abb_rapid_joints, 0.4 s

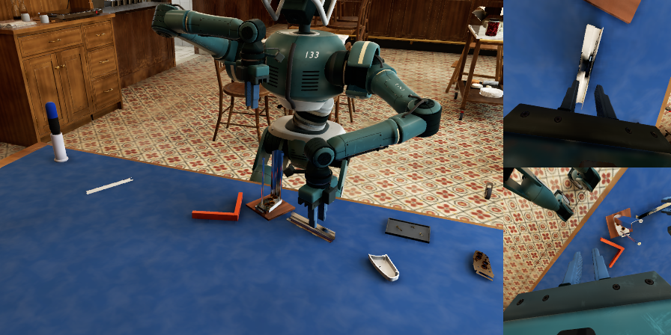R joints 120 28 -93 119 -61 87 122, 315 -56 282, 0 0 -100, 54 84 0, 20. L joints 79 42 -94 91 -95 84 -60, 470 217 38, -11 3 -99, -94 33 11, 30. Torso joints 340. Base. Camera 1423 457 670, -81 -37 -44, -42 91 1
T_ROB_R: MoveAbsJ [120.0,28.1,-93.0,119.0,-60.9,87.0,121.9], vmax, fine, tool0;
T_ROB_R: g_MoveTo 20.0;
T_ROB_L: MoveAbsJ [78.6,42.2,-93.7,91.0,-95.4,84.2,-60.3], vmax, fine, tool0;
T_ROB_L: g_MoveTo 29.9;
Set_torso [339.8];
Set_base [0.0,0.0,0.0];

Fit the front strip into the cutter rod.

T_ROB_L: MoveAbsJ [76.9,41.9,-94.3,90.2,-96.6,82.4,-60.4], vmax, fine, tool0;
T_ROB_L: g_MoveTo 0.0;
Set_base [0.0,-0.1,0.0];
